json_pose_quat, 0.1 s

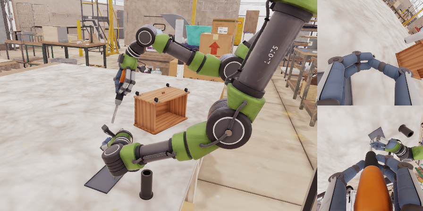R 648 115 296, 0 43 -90, -96 27 12, 19, tips 0 -17 144, 12 21 146, -12 16 146. L 641 190 104, 81 -40 -42, -16 -86 49, 0, tips 0 4 128, 12 -4 131, -12 -4 131. Base. Camera 69 776 565, 48 -80 -35, -85 -53 4
{"right": {"position": [0.648, 0.115, 0.296], "rotation": [0.133, -0.578, 0.785, 0.177], "gripper": 0.019, "thumb": [0.000, -0.017, 0.144], "index": [0.012, 0.021, 0.146], "middle": [-0.012, 0.016, 0.146]}, "left": {"position": [0.641, 0.190, 0.104], "rotation": [0.264, 0.842, 0.052, 0.467], "gripper": 0.000, "thumb": [0.000, 0.004, 0.128], "index": [0.012, -0.004, 0.131], "middle": [-0.012, -0.004, 0.131]}, "base": [0.000, 0.000, 0.000]}

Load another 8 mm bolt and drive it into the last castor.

{"right": {"position": [0.650, 0.101, 0.322], "rotation": [0.132, -0.579, 0.785, 0.177], "gripper": 0.004, "thumb": [0.000, 0.004, 0.134], "index": [0.012, 0.004, 0.140], "middle": [-0.012, 0.001, 0.140]}, "left": {"position": [0.641, 0.190, 0.105], "rotation": [0.263, 0.842, 0.051, 0.468], "thumb": [0.000, 0.002, 0.127], "index": [0.012, -0.002, 0.130], "middle": [-0.012, -0.002, 0.130]}}
